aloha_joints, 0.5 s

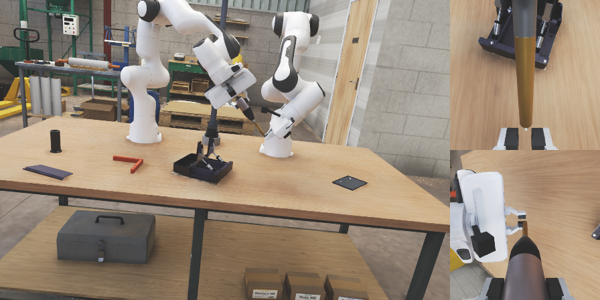R joints 40 3 8 126 57 29 4, 449 117 317, 2 66 -75, -1 -75 -66, 37. L joints -8 -7 13 153 59 50 48, 450 243 189, -1 -64 -77, -100 2 0, 11. Camera 1781 46 527, -95 2 -30, -1 99 10
[-0.136, -0.125, 0.222, 2.664, 1.036, 0.872, 0.831, 0.14, 0.706, 0.054, 0.147, 2.197, 0.998, 0.512, 0.069, 0.46]

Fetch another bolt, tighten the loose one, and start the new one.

[-0.197, -0.074, 0.158, 2.677, 0.906, 0.816, 0.616, 0.12, 0.705, 0.029, 0.138, 2.214, 0.776, 0.543, 0.256, 0.34]
